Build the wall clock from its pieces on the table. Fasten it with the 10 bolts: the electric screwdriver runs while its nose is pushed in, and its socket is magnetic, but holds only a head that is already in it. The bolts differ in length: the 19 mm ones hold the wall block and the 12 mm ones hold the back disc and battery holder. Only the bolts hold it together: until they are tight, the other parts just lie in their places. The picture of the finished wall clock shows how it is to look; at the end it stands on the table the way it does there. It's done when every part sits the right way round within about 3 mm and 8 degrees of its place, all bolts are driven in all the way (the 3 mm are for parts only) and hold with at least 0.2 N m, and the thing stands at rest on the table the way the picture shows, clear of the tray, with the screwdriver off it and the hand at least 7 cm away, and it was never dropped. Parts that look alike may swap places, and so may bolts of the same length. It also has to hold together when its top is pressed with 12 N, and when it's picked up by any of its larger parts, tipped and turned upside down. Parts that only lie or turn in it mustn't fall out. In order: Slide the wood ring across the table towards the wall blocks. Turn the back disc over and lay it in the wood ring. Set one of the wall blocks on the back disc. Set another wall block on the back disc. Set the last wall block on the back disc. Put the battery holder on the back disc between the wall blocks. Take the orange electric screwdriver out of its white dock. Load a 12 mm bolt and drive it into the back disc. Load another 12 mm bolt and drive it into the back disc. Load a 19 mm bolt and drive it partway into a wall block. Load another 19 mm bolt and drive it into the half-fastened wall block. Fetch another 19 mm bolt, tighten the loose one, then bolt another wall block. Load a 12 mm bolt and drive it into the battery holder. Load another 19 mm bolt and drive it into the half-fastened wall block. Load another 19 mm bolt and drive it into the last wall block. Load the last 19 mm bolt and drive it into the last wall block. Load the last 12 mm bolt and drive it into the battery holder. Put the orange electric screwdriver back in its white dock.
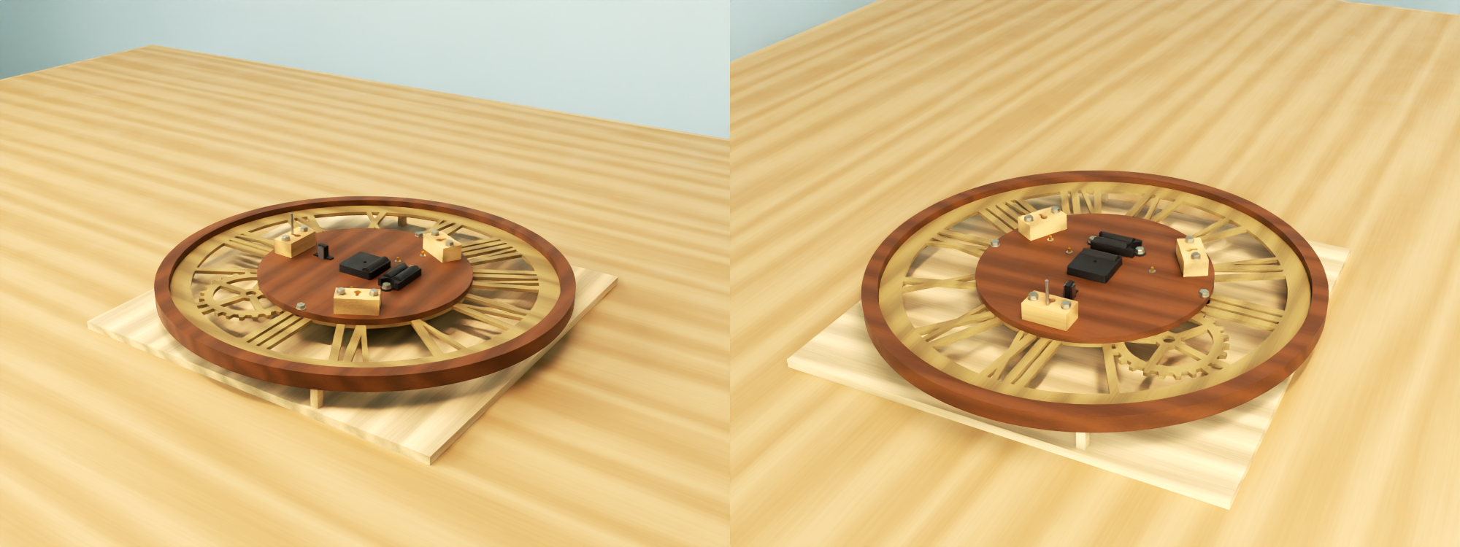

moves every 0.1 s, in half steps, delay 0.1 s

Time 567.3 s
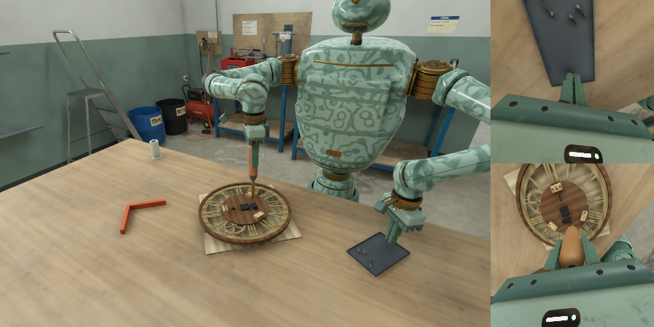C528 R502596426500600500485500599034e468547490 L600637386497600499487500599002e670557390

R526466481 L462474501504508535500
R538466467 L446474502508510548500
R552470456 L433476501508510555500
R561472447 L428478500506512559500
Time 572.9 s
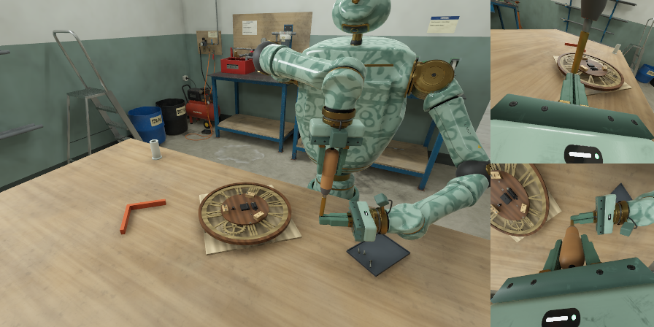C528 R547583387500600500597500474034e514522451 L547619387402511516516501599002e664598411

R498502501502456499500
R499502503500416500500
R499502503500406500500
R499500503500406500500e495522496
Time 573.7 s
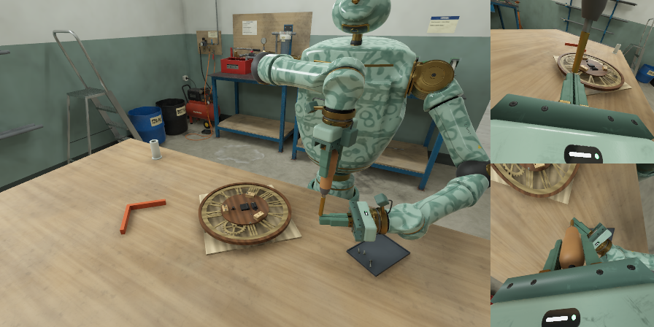C528 R547583387500600501568500573034e512529450 L547619387402511516516501599002e664598411

R499502503499406498500
R503502501500404500500
R503502501500406500500
R499500503499436498500
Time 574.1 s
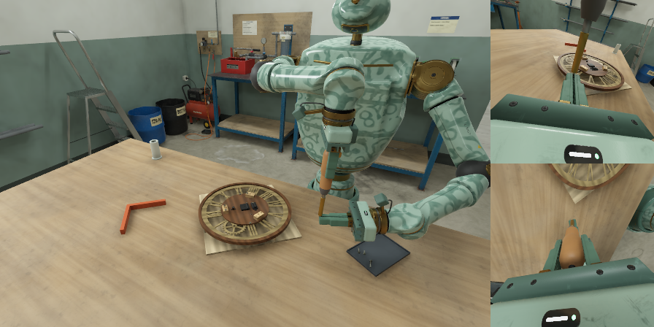C528 R548583387499600501497499600034e512536449 L547619387402511516516501599001e664598411

R498500501501474497500
hold
R503502501500498500500
R501500502
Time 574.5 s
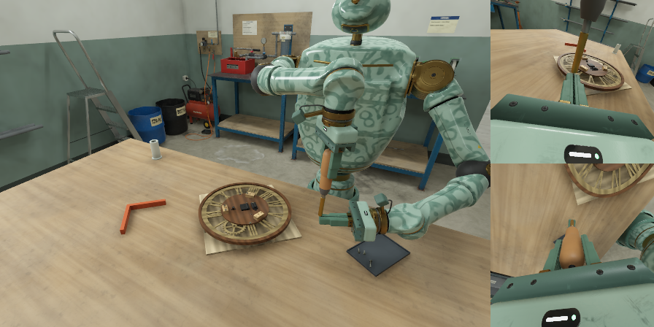C528 R547583387500600501486499599034e512537449 L547619387402511516516501599001e664598411

hold
hold
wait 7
R501498502
R503494501
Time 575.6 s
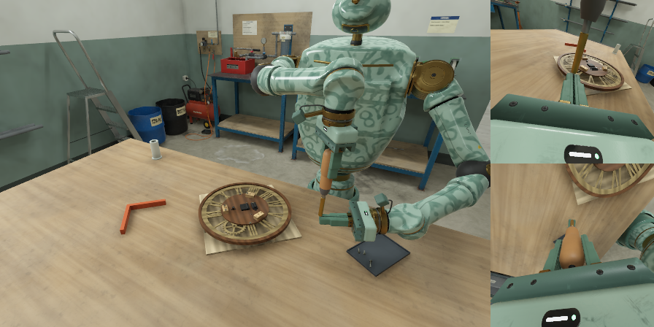C528 R547583387500600501485499599034e512537449 L547619387402511516516501599001e664598411

R503492501
hold
hold
R498498501
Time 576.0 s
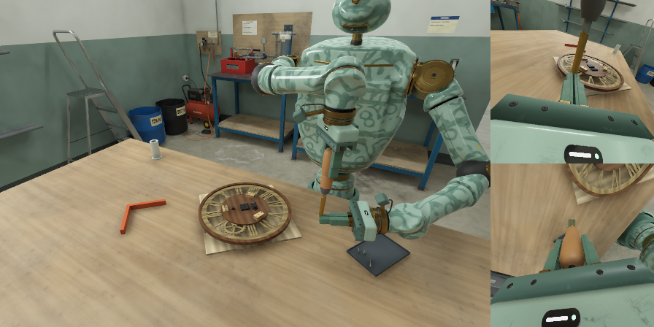C528 R548582387500600501485499599034e512537449 L547619387402510516516501599001e664598411

hold
hold
R501494502
hold
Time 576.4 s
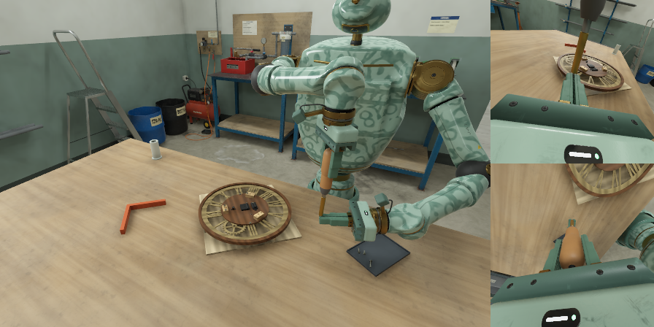C528 R547582387501600501485499599034e512537449 L547619387402510516516501599002e664598411

hold
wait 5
R499492503
R499488503
R498486501
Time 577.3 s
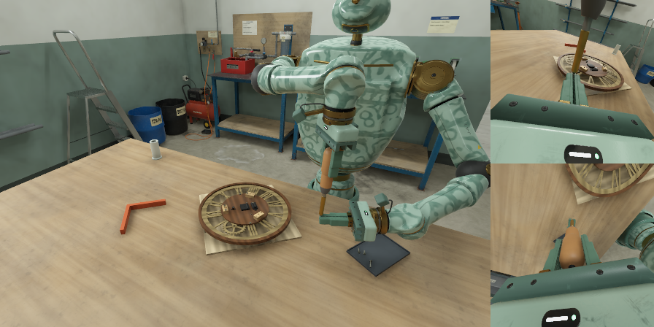C528 R548582387501600501485499599034e512537449 L547619387402510516516501599002e664598411

R500488500
hold
hold
hold
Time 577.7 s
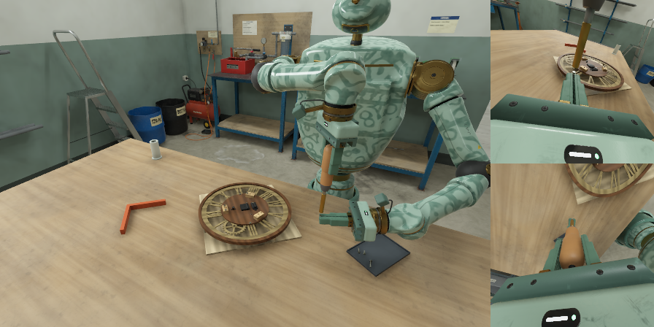C528 R547580387501600501485499599034e512536449 L547619387402510516516501599002e664598411

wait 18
R499502503
R499508503
R501510502
R503510501
R503508501
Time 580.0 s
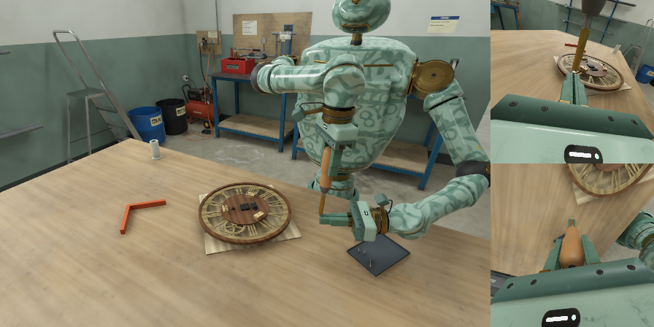C528 R547582387501600501485499599034e512537449 L547619387402510516516501599002e664598411

R501504502500508500500
R500502500500542500500
R500502500500576500500
R503500498501590502500
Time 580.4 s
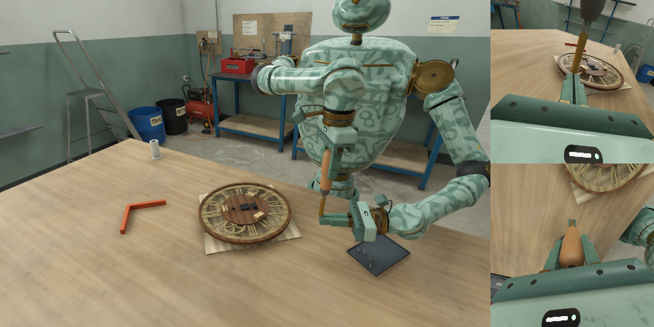C528 R547583387501600501507499600034e512535449 L547620387402511516516501599002e664598411

R503500498501592502500
R502500499500592500500
R500500500500592500500e498472504
R498500501500592500500 Le502500499
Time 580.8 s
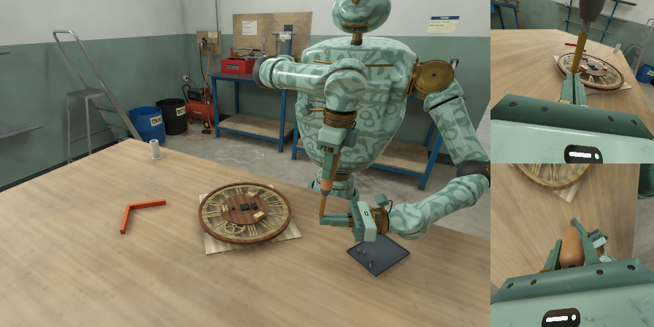C528 R547583386500600501569499572034e513530449 L547619387402511516516501599002e664599410

R501500504498592501500
R502496506498592501500
R501504504503592501500
R499502498503592501500
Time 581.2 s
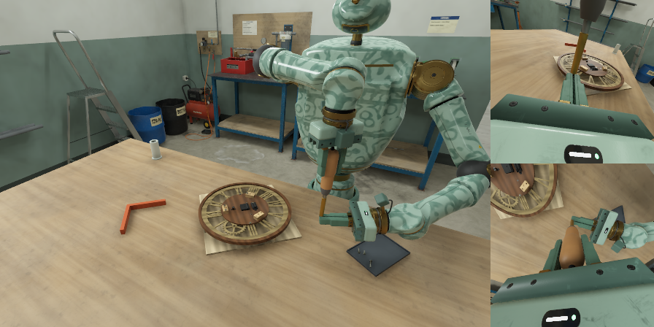C528 R547583387500600500599500511034e514524451 L547619387402511516516501599002e664598411

R498500501500574500500
R499500506500506500500 L501494502
R499500506500440500500
R501502502500412500500
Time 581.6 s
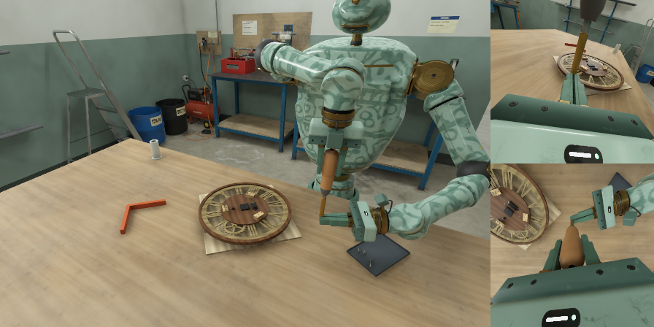C528 R547583387501600500599499484034e514523451 L547619387402511516516501599002e664598411

R501502502500406500500
R502502503500404500500
R499502503499404498500
R498502501501406497500
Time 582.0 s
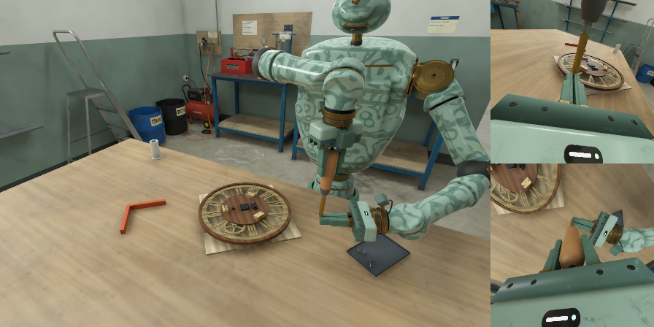C528 R547583387500600500586500551034e512529450 L547619387402511516516501599002e664598411

R497502499501406497500
R503500501500406500500
R503500501500406500500
R502500503499406498500
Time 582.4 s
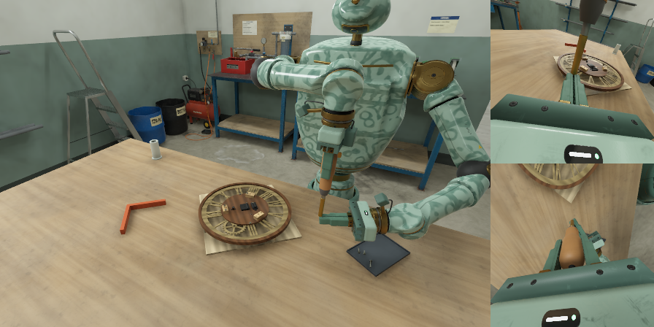C528 R547583387500600501542499591034e512533449 L547619387402511516516501599002e664598411

R501500504499416498500
R499498503499450498500
hold
R503498501500498500500
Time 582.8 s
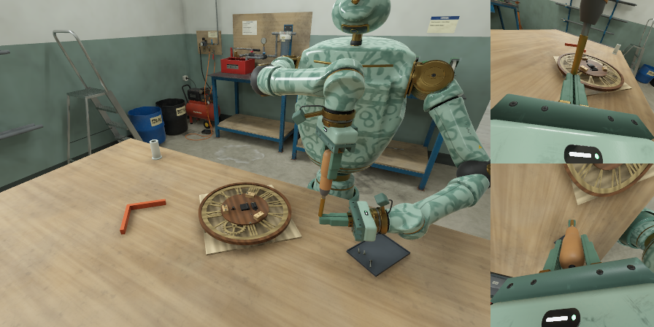C528 R547583387500600501486499599034e512538449 L547619387402510516516501599001e664598411

hold
hold
hold
hold
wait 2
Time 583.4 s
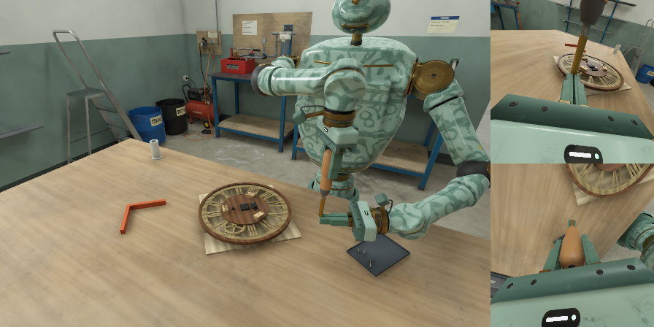C528 R548583387500600501485499599034e512538449 L547619387402510516516500599001e664598411

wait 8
R501494502
hold
R501494502
hold
hold
hold
hold
L501502502500500500514
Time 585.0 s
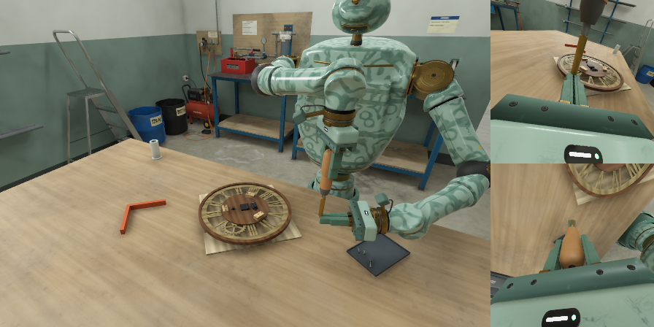C528 R548583387500600501485499599034e512538449 L547619387402510516516501599001e664598411

L501502502500500500506
hold
hold
hold
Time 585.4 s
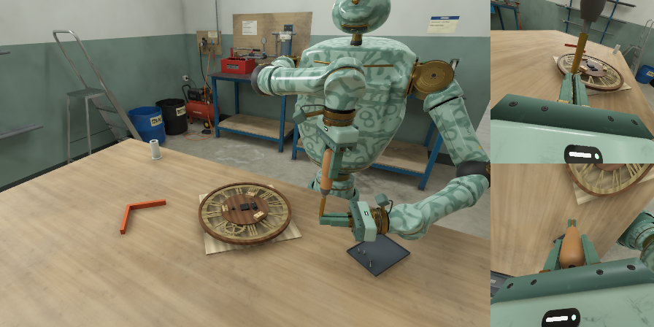C528 R548583387500600501485499599034e512538449 L547619387402510516516500599005e664599411

hold
R501494502
R499488503
R498480501
R498472501
R501472502
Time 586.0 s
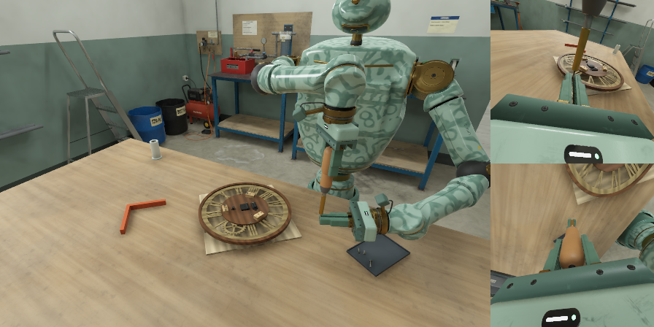C528 R547580387500600501485499599034e512535449 L547619387402510516516500599005e664598411

R501476502
R501484502
L498498501
hold
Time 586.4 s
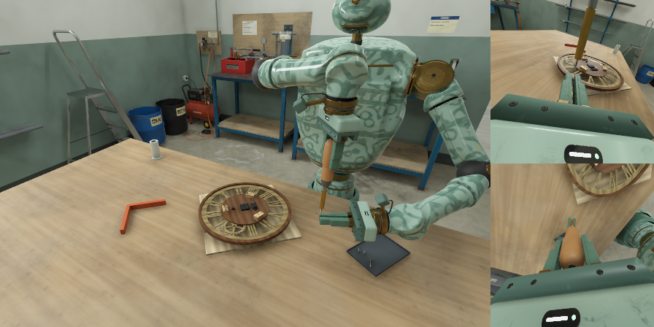C528 R547576387500600501486499599034e513533449 L547619387402510516516500599005e664598411

hold
hold
hold
hold
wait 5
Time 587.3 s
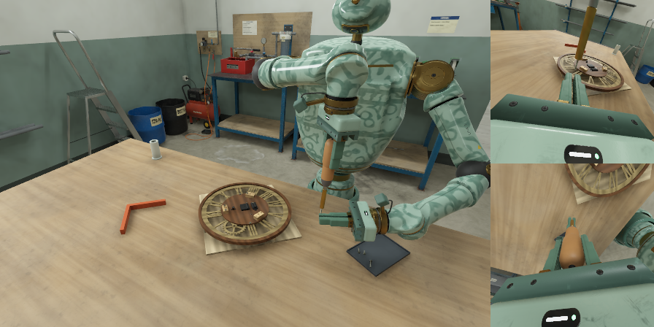C528 R548576387500600501485499599034e513533449 L547619387402510516516500599005e664598411

hold
hold
hold
hold
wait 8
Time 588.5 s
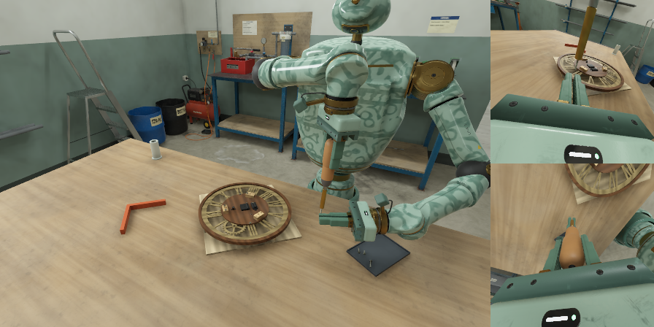C528 R548576387500600501485499599034e513533449 L547619387402510516516500599005e664598411

hold
hold
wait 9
R499496503 L503498501499500498507
R496494508 L507500500497500499500
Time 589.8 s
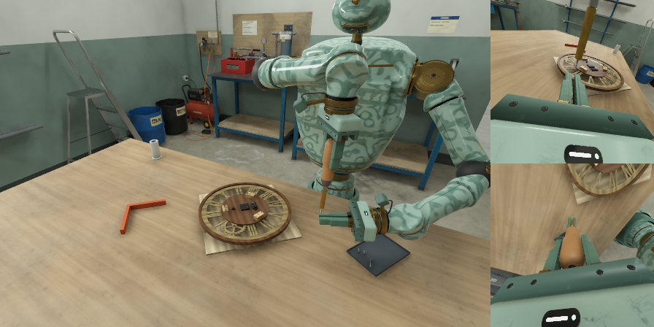C528 R548576387500600501485499599034e513533449 L547619387402510516516500599005e664598411

R490494514 L512500497493500497500
R476498528 L520500494484502491500
R464502543 L528502491474504486500
R449508560 L527508487462508479500
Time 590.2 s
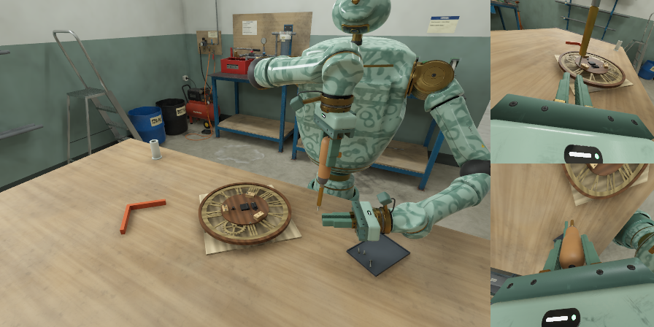C528 R545576390500600500485500599034e508533451 L550619386402514516517506598012e666596410

R440514572 L528512484455512472500
R431520577 L525514483451516470500
R431524580 L524516482448518470500
R433522580 L526516481450522468500
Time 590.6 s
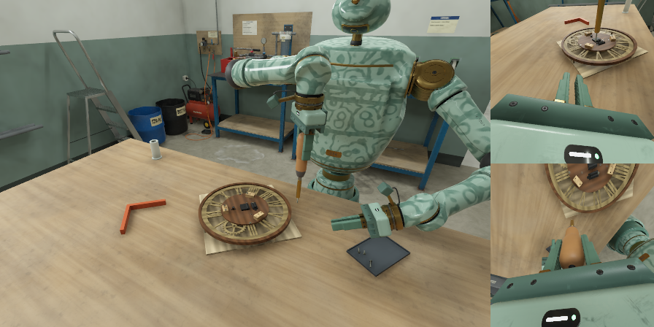C528 R530580406500600500485500599034e485537466 L556622382410540515531536588012e671582400

R432520579 L526514481453526469500
R428522577 L526514481455528468500
R429522574 L524514482456530467500
R434522570 L526512481458534466500
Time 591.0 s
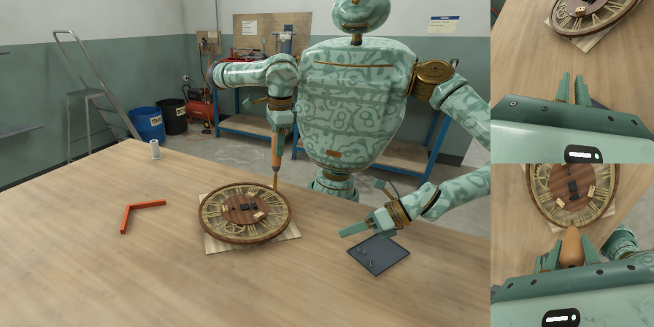C528 R517585421500600500485500599034e474539478 L561625378422562513553552567012e669574395

R441520563 L526512481461536466500
R456520549 L527512479465538466500
R472522533 L528512481468540466500
R485518517 L528512481469542465500
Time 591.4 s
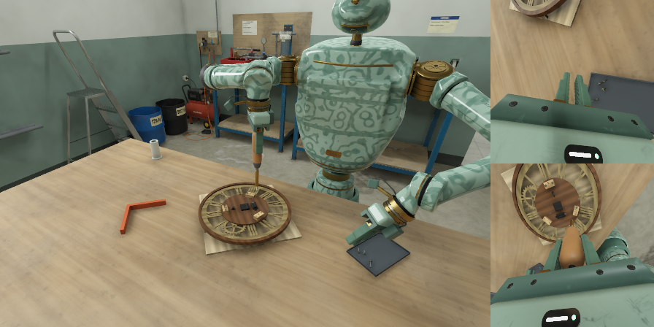C528 R505590434500600500485500599034e466543494 L566628374444582509580551533012e664566390

R494510506 L528512481473544463500
L528508481477546462500
L529508483480546463500
R500498500 L526510485484544465500
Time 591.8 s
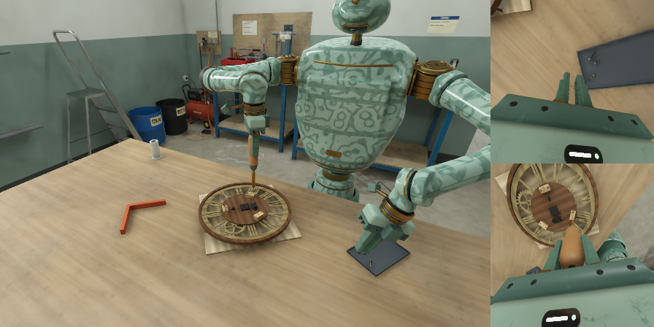C528 R503593436500600501485499599034e465545497 L573631369473596504596527490012e653557385

L524514486488542467500
L519516489492534474500
L513516494497524481500
L508514497498512489500
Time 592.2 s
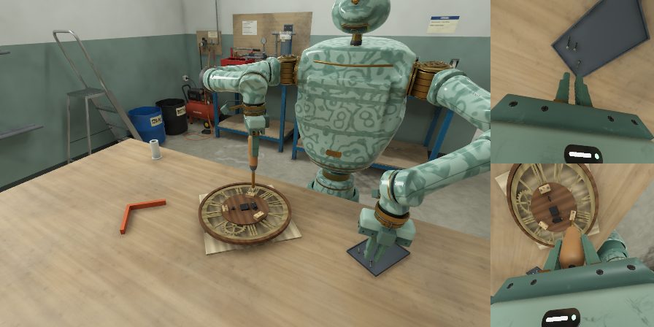C528 R503593436500600501485499599034e465546497 L577634366495600500592504461012e644554384

L503508501499504496500
L502504503
hold
hold
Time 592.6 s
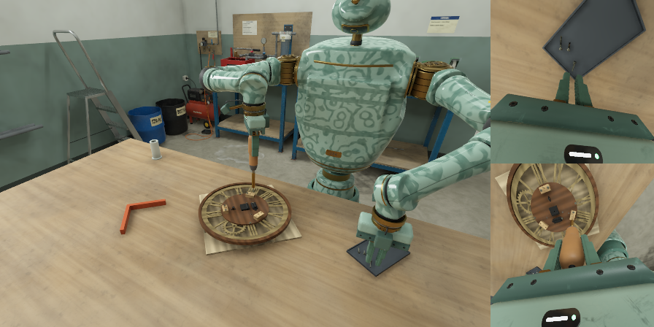C528 R503593436500600501485499599034e465546497 L578636366499600500591501458012e643554384

hold
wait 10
R501498502
R501502502
R501504502
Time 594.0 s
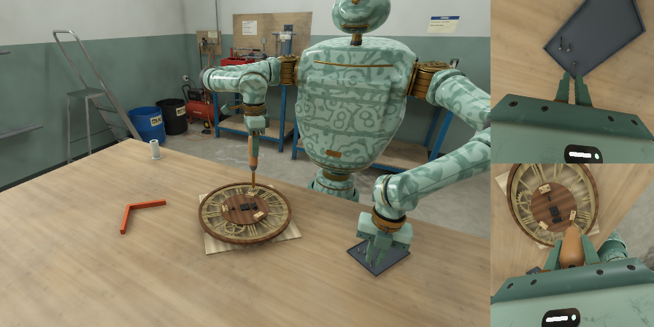C528 R503593436500600501485499599034e465546497 L578636366499600500591501458012e643554384

R501506502
R501506502
R501506502
R501506502
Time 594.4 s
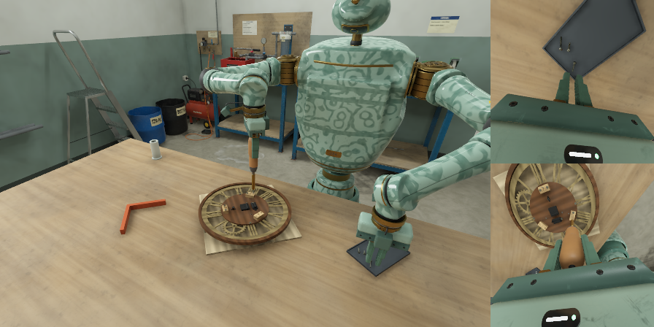C528 R503595436500600501485499599034e465547497 L578636366499600500591501458012e643554384

R501506502
R501508502
hold
R501506502
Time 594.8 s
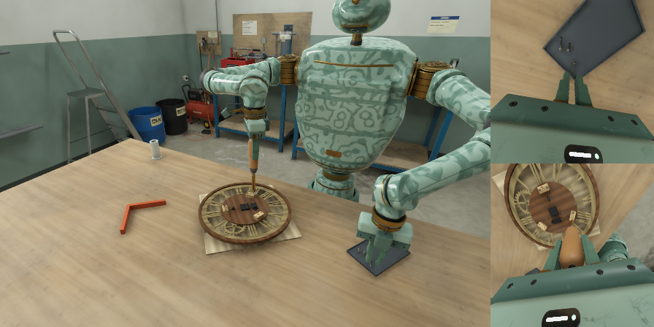C528 R503596436500600501485499599034e465547497 L578636366499600500591501458012e643554384

hold
hold
R501496502
hold
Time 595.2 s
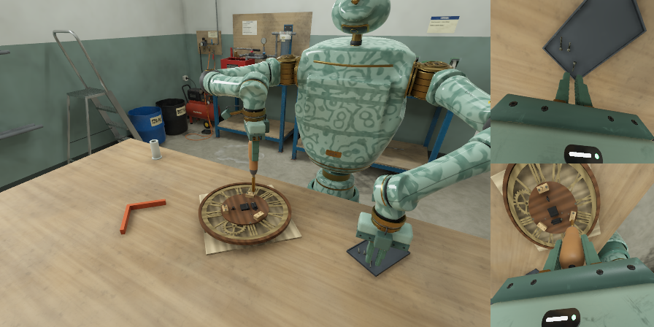C528 R503597436500600501485499599034e465548497 L578636366499600500591501458012e643554384

hold
hold
hold
hold
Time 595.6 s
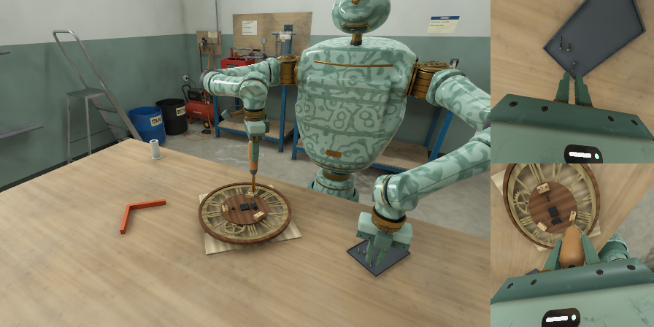C528 R503597436500600501485499599034e465548497 L578636366499600500591501458012e643554384

hold
hold
hold
hold
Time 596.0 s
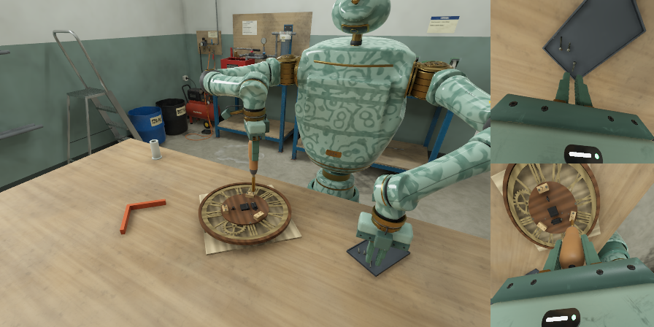C528 R503597436500600501485499599034e465548497 L578636366499600500591501458012e643554384

hold
hold
hold
hold
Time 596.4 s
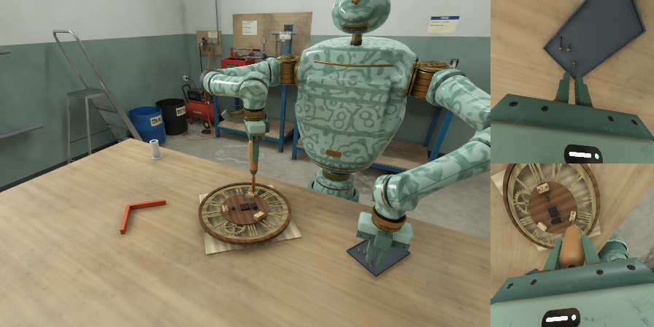C528 R503597436500600501485499599034e465548497 L578636366499600500591501458012e643554384

R501498502
R501504502
R501508502
R501506502
